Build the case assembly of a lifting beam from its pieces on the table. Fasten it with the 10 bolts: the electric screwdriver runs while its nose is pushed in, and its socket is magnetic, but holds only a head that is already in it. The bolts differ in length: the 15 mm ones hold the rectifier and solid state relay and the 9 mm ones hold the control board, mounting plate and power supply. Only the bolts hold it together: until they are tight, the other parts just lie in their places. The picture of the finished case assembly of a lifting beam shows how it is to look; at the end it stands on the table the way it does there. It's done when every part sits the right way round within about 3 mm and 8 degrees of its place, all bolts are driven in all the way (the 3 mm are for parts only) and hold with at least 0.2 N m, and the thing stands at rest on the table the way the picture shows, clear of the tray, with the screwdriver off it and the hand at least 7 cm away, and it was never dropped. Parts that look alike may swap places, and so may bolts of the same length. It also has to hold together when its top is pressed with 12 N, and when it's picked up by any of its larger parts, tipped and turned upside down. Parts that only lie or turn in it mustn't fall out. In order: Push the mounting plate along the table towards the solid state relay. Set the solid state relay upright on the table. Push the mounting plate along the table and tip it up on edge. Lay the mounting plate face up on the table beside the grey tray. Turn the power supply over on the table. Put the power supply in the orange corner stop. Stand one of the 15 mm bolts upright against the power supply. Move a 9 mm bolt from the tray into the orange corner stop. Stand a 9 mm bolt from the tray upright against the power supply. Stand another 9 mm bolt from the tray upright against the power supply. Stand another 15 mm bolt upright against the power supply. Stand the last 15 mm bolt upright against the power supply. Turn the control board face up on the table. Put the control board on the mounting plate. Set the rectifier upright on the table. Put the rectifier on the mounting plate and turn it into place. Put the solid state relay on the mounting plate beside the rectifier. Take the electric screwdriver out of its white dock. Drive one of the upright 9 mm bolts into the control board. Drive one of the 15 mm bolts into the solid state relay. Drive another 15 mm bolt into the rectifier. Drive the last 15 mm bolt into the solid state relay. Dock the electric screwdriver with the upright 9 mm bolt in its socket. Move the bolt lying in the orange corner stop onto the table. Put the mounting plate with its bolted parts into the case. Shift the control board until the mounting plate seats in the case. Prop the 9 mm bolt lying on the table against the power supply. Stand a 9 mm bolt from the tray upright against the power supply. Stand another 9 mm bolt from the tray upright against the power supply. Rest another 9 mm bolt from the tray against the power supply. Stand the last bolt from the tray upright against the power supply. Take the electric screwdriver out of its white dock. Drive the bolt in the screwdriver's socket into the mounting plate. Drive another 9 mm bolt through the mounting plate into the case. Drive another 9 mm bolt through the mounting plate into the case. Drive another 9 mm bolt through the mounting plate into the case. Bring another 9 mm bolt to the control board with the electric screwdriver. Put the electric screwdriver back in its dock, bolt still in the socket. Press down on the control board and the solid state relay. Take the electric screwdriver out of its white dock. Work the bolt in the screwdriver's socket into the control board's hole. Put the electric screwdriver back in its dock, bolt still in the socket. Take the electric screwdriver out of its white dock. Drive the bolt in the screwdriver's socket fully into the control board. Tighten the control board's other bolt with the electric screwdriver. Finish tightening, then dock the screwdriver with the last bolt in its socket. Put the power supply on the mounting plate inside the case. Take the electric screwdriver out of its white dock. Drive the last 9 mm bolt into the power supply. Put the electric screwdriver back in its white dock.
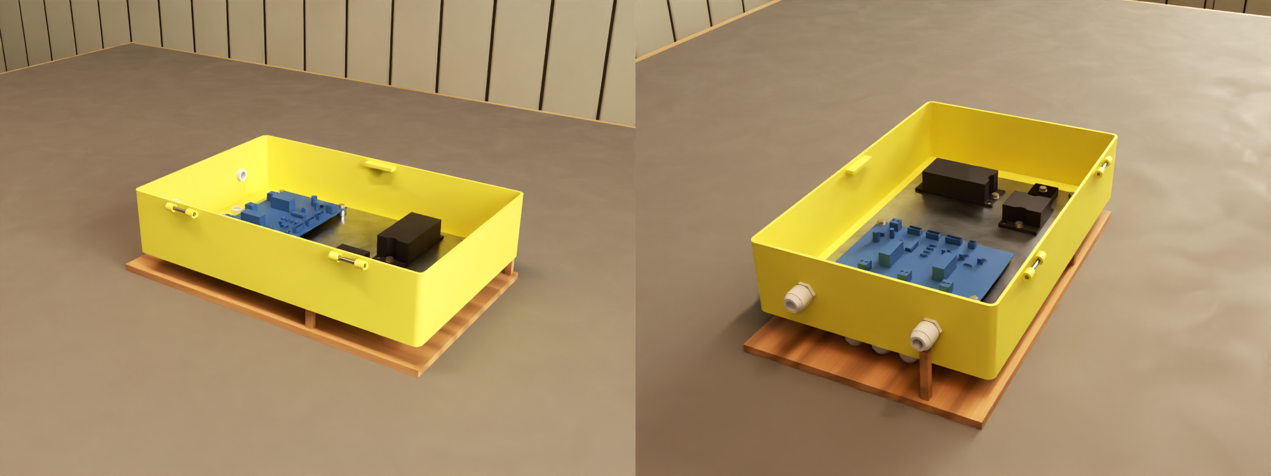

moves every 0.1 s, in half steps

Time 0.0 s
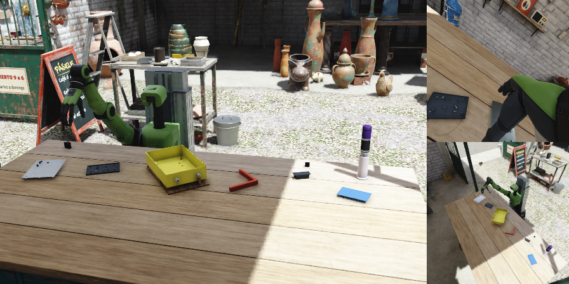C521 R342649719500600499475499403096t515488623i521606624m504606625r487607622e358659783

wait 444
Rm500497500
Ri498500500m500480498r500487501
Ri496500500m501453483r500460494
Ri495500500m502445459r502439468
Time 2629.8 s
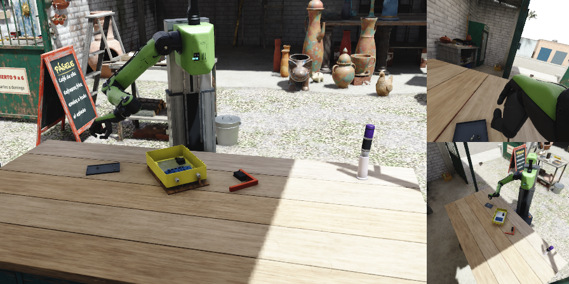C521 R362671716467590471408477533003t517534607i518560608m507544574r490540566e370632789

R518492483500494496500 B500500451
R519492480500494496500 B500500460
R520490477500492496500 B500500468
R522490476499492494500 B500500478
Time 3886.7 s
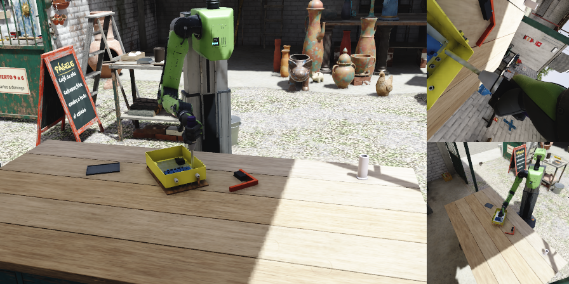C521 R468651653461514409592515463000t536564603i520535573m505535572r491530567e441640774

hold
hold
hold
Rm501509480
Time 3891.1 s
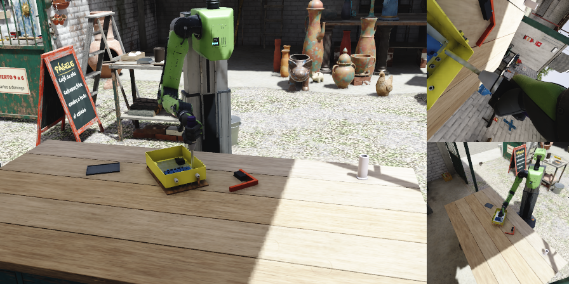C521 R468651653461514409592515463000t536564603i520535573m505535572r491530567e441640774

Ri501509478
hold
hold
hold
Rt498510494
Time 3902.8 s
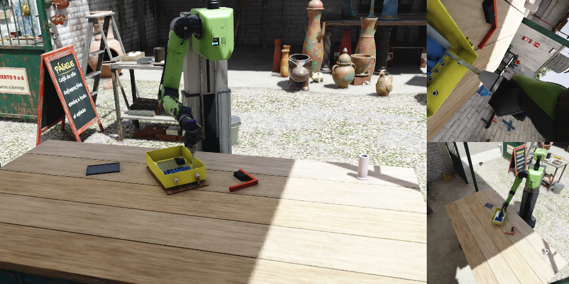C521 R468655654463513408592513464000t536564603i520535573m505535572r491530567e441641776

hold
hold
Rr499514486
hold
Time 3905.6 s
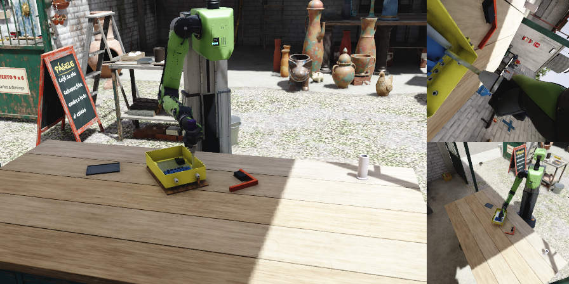C521 R468655654463513408592513464000t536564603i520535573m505535572r491530567e441641776

hold
hold
Rt498510494
hold
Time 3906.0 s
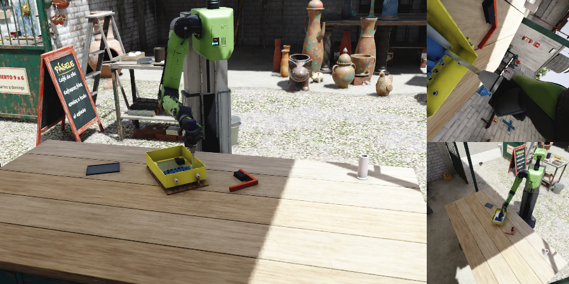C521 R468655654463513408592513464000t536564602i520535573m505535572r491530567e441641776

hold
hold
hold
hold
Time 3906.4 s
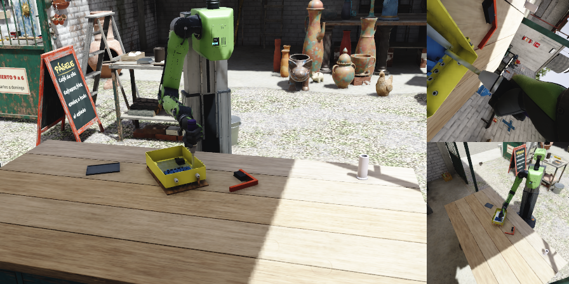C521 R468655654463513408592513464000t536564603i520535573m505535572r491530567e441641776

hold
hold
hold
hold
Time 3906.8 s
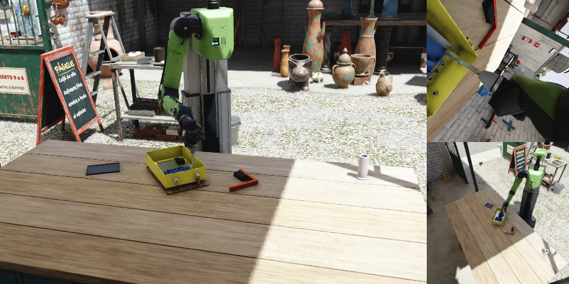C521 R468655654463513408592513464000t536564603i520535573m505535572r491530567e441641776

hold
hold
hold
hold
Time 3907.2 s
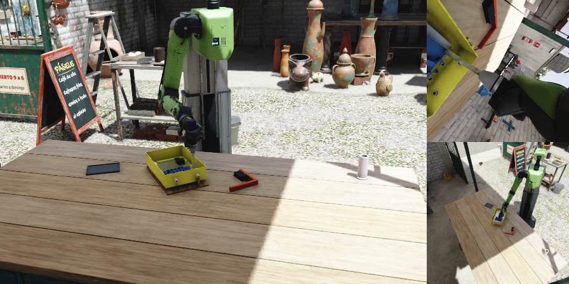C521 R468655654463513408592513464000t536564603i520535573m505535572r491530567e441641776

hold
hold
hold
hold
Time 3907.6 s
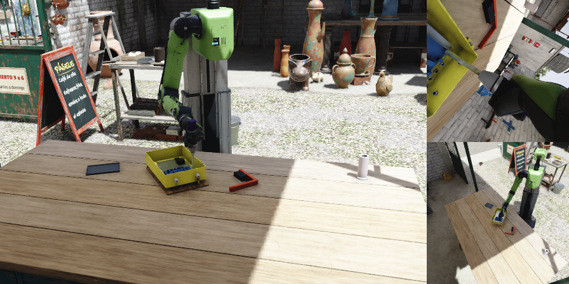C521 R468655654463513408592513464000t536564603i520535573m505535572r491530567e441641776

hold
hold
R502500504500500500500
hold
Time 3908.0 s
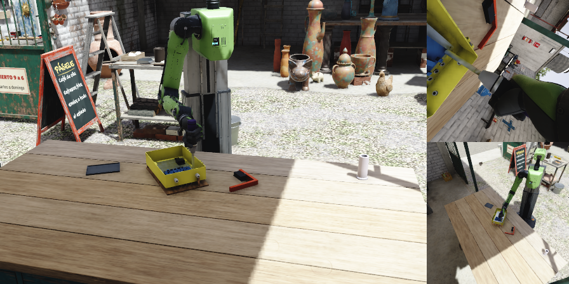C521 R468655654463513408592513464000t536564603i520535573m505535572r491530567e441641776

hold
R501498502
hold
Ri502509479
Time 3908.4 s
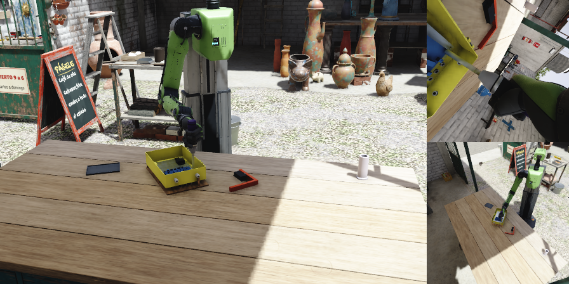C521 R468656654463513408592513464000t536564603i520535573m505535572r491530567e441641776

hold
hold
hold
hold
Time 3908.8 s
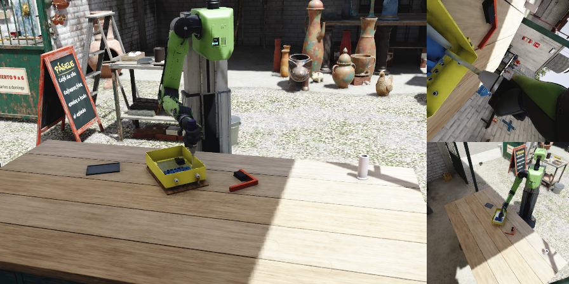C521 R468655654463513408592513464000t536564603i520535573m505535572r491530567e441641776

Rm501509480
hold
Rt498510494
hold
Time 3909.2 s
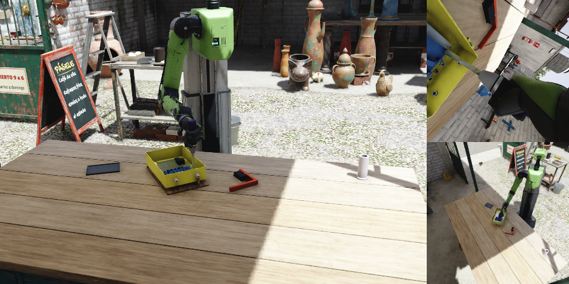C521 R468655654463513408592513464000t536564603i520535573m506535572r491530567e441641776

R502500504
R503502505
hold
hold
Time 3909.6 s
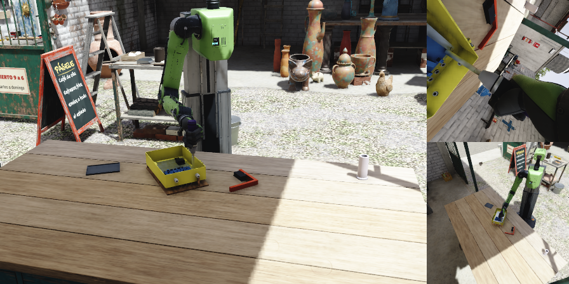C521 R469656654463513408593513465000t536564603i520535573m506535571r491530567e441641776

Rt498510493
Rm500509480
hold
hold
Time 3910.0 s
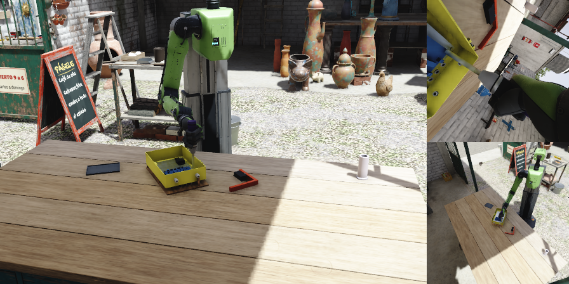C521 R469656654463513408593513465000t536564602i520535573m505535571r491530567e441641776

hold
hold
hold
hold
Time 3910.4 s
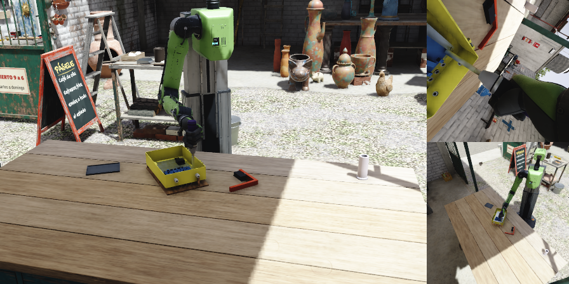C521 R469656654463513408593513465000t536564602i520535573m505535571r491530567e441641776

hold
hold
hold
hold
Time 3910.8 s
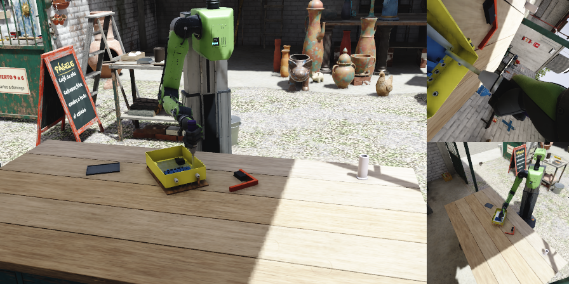C521 R469656654463513408593513465000t536564602i520535573m505535571r491530567e441641776

hold
hold
hold
hold
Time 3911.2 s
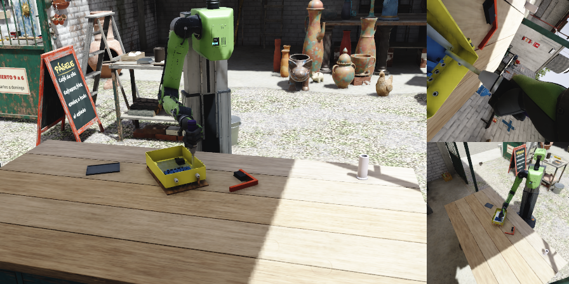C521 R469656654463513408593513465000t536564602i520535573m505535571r491530567e441641776

hold
hold
hold
hold
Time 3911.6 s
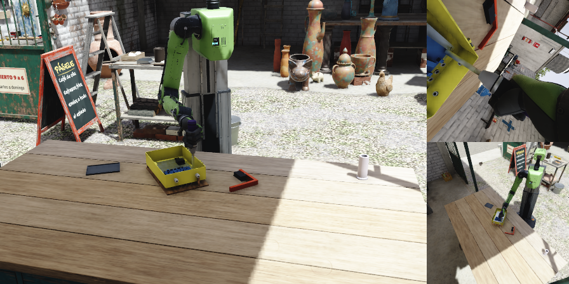C521 R469656654463513408593513465000t536564602i520535573m505535571r491530567e441641776

hold
hold
hold
Rr498514487
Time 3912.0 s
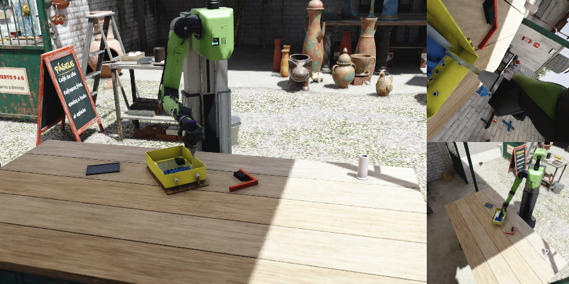C521 R469656654463513408593513465000t536564602i520535573m505535571r491530567e441641776

hold
Rt497510494
Rr499514487
hold
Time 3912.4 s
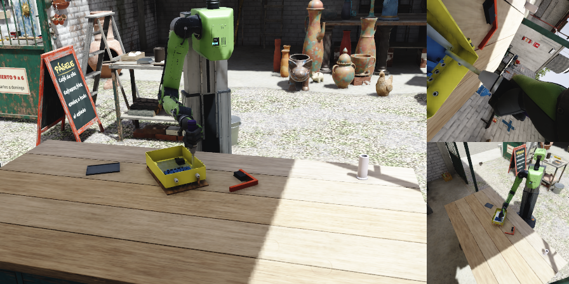C521 R469656654463513408593513465000t536564602i520535573m505535571r491530567e441641776

hold
hold
hold
Rm501509480
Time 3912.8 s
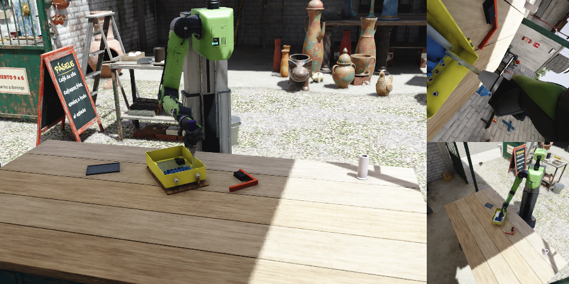C521 R469656654463513408593513465000t536564603i520535573m505535571r491530567e441641776

hold
hold
hold
hold
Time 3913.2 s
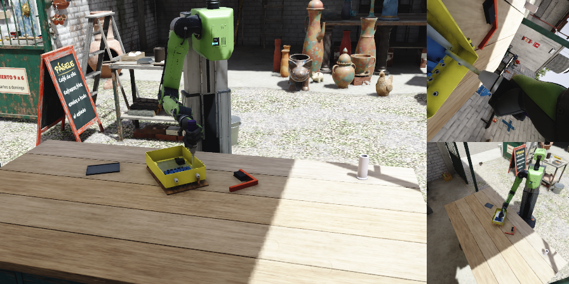C521 R469656654463513408593513465000t536564603i520535573m506535571r491530567e441641776

R502500504
R501500502t498510494
R501502502
Rm500509480
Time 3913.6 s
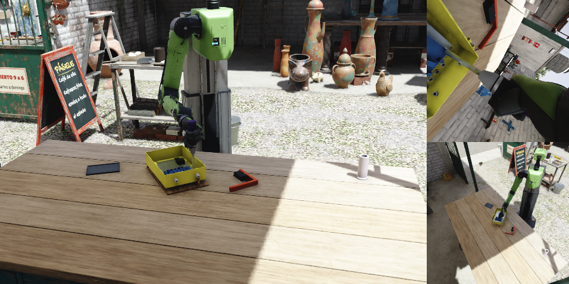C521 R468656654463513408593513464000t536564603i520535573m506535571r491530567e441641776

hold
hold
hold
hold
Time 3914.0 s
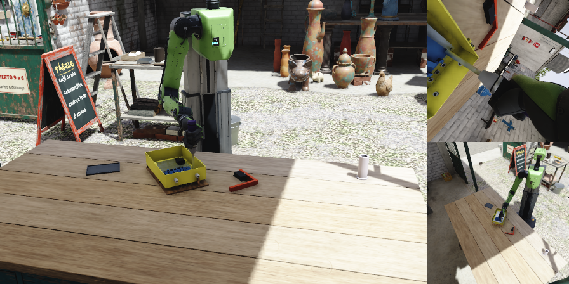C521 R469656654463513408593513464000t536564603i520535573m505535571r491530567e441641776

hold
hold
R500500500
hold
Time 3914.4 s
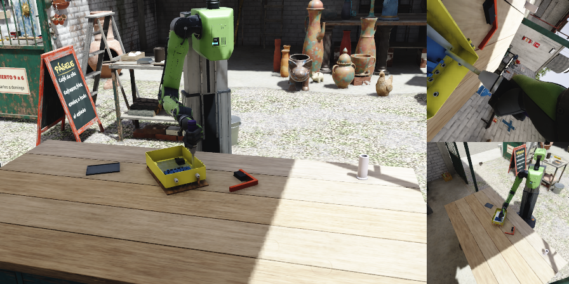C521 R469656654463513408592513464000t536564603i520535573m505535571r491530567e441641776

hold
hold
hold
hold
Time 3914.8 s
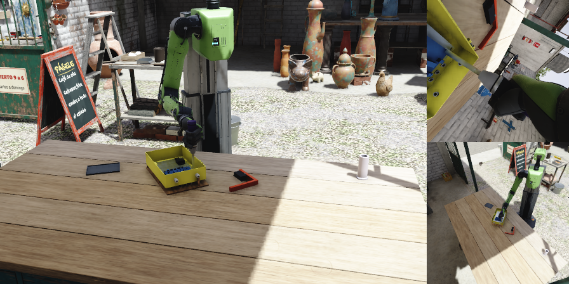C521 R468656654463513408592513464000t536564603i520535573m505535571r491530567e441641776

hold
hold
hold
hold
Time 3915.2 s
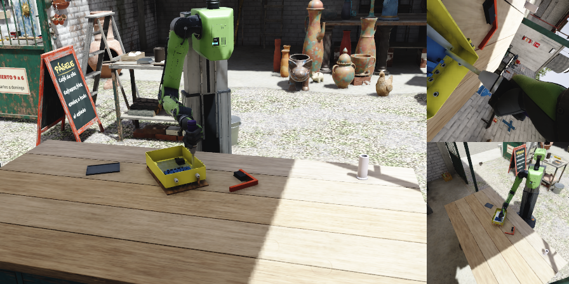C521 R468656654463513408592513464000t536564603i520535573m505535571r491530567e441641776

hold
hold
hold
Rm501509480
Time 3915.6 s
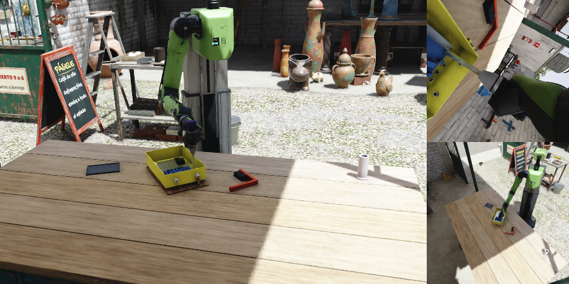C521 R468656654463513408592513464000t536564603i520535573m505535571r491530567e441641776

hold
hold
hold
hold
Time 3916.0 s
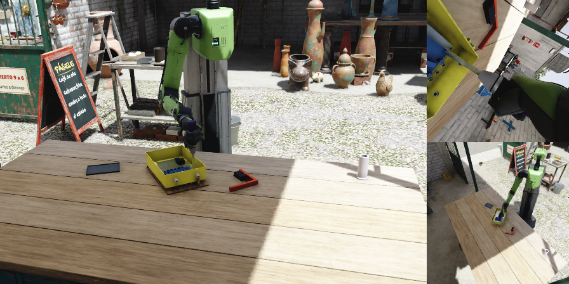C521 R468656654463513408592513464000t536564603i520535573m506535571r491530567e441641776

hold
hold
hold
hold
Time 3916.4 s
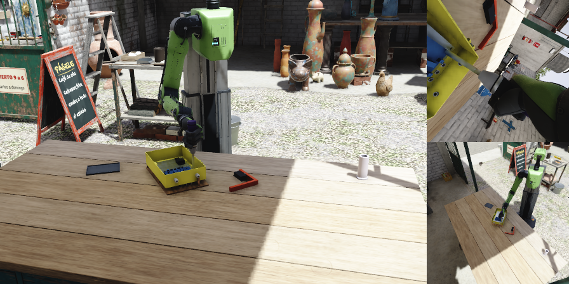C521 R468656654463513408592513464000t536564603i520535573m506535571r491530567e441641776

hold
hold
hold
hold
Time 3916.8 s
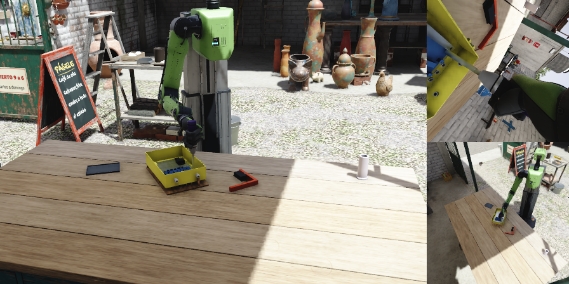C521 R468656654463513408592513464000t536564603i520535573m506535571r491530567e441641776

hold
hold
hold
hold
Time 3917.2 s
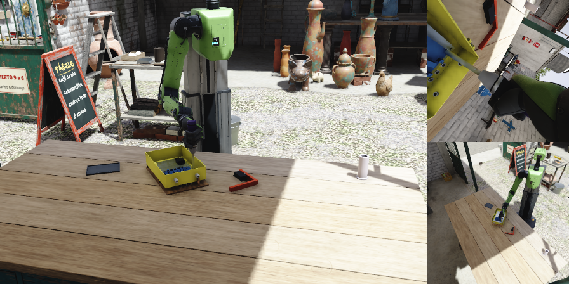C521 R468656654463513408592513464000t536564603i520535573m506535571r491530567e441641776

hold
hold
hold
Rr498514486
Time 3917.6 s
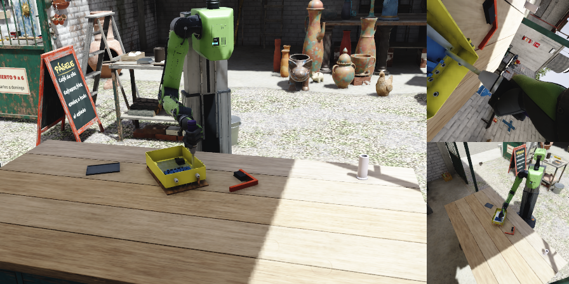C521 R468656654463513408592513464000t536564603i520535573m506535571r491530567e441641776

Rm500509481
hold
Rt497510494
hold
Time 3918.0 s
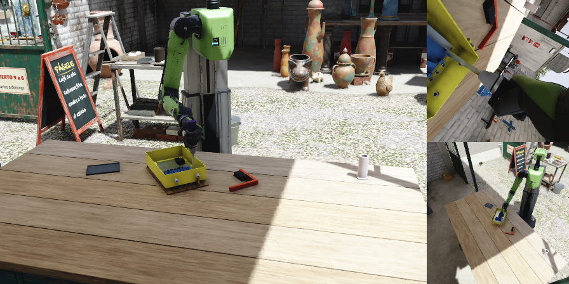C521 R468656654463513408592513464000t536564603i520535573m505535571r491529566e441641776

hold
hold
Rr499514487
hold
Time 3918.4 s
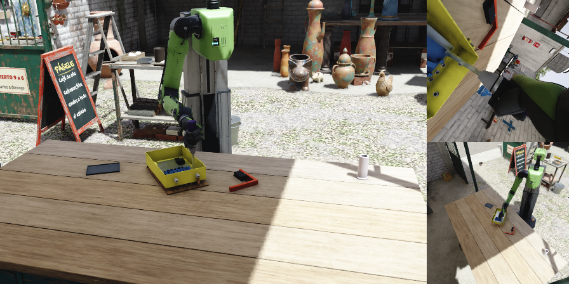C521 R468656654463513408592513464000t536564603i520535573m505535571r491529566e441641776

hold
hold
hold
hold
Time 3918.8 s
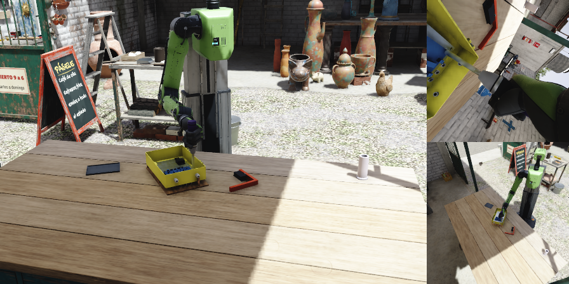C521 R468656654463513408592513464000t536564603i520535573m505535571r491530566e441641776

hold
hold
Rm501509481
hold
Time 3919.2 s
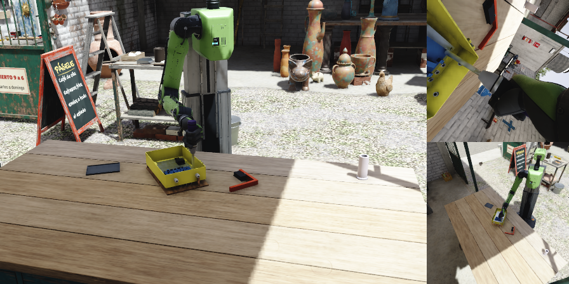C521 R468656654463513408592513464000t536564603i520535573m505535571r491530566e441641776

hold
hold
hold
Rt498510494
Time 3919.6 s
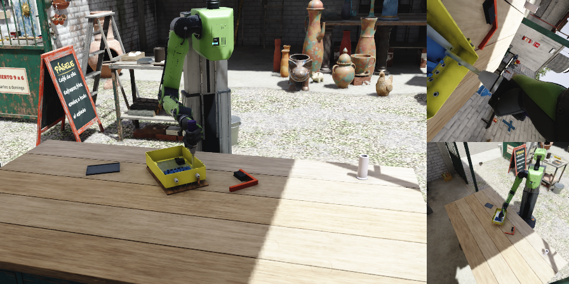C521 R468656654463513408592513464000t536564603i520535573m506535571r491530566e441641776

hold
hold
hold
Rt498510493
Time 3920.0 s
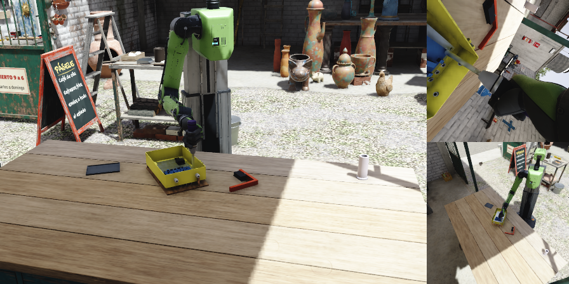C521 R468656654463513408592513464000t536564603i520535573m506535571r491530566e441641776

hold
hold
hold
hold
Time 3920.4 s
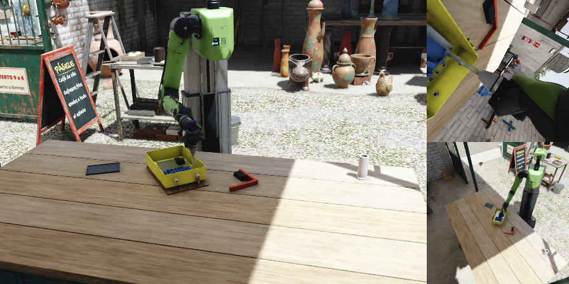C521 R468656654463513408592513464000t537564602i520535573m506535571r491530566e441641776

hold
hold
hold
hold
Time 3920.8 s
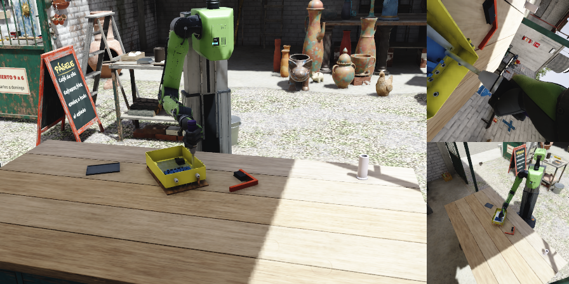C521 R468656654463513408592513464000t537564602i520535573m506535571r491530566e441641776

hold
hold
hold
R502502504t497510494
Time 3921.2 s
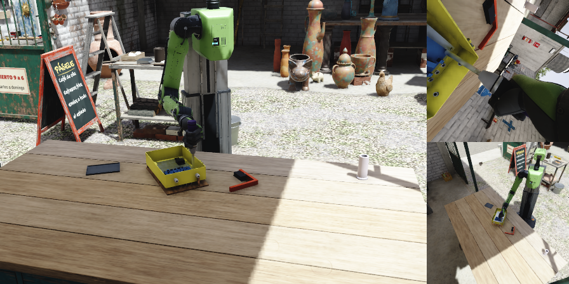C521 R468656654463513408592513464000t537564602i520535573m506535571r491530566e441641776

R503502505
R504504503
R502506499m500509481
R501508497
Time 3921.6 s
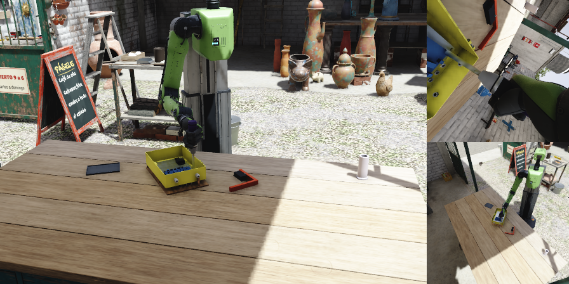C521 R469656655463513408593513465000t536564602i519535573m505535571r491530566e442641776

R498510496r499514488
hold
hold
hold
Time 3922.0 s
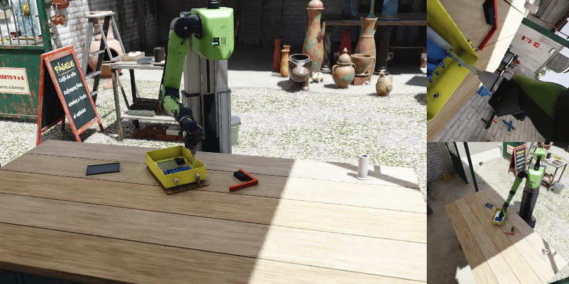C521 R469657654463513408593513464000t536564602i519535573m505535571r491530567e442641776

hold
Rm501509481
Ri503509480
Rr499514487
